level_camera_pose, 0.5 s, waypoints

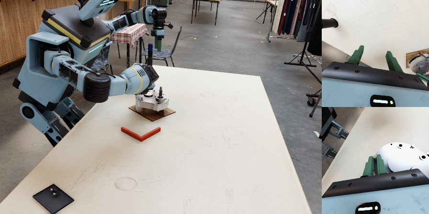R -94 585 1366, -30 70 65, 91 1 41, 11. L 2 447 1770, 0 100 0, 24 0 -97, 64. Base. Camera 1446, 2 44 90, 100 -5 0
R476646591470570565591501541011 L501612693500600500524500403064 B500500500

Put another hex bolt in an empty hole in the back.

R477647591470570565591501541000
